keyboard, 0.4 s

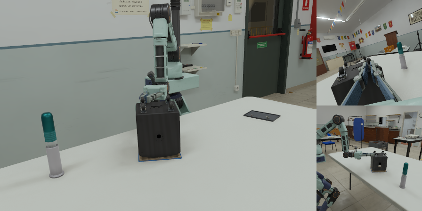R -61 271 1022, -23 -7 -97, -97 1 23, 10. Base. Camera 1216, -1 28 96, 100 5 0

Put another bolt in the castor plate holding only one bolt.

> d1 r5 w3
